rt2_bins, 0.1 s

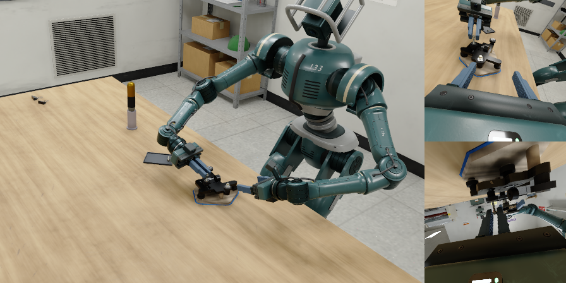R 544 -1 92, -16 93 -32, -98 -18 -1, 11. L 463 141 98, 0 -93 -37, -100 0 0, 80. Base. Camera 1401 1041 948, -57 -67 -48, -78 62 6

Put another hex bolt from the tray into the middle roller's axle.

0 128 128 126 128 128 128 255 128 128 128 128 128 128 69 128 128 128
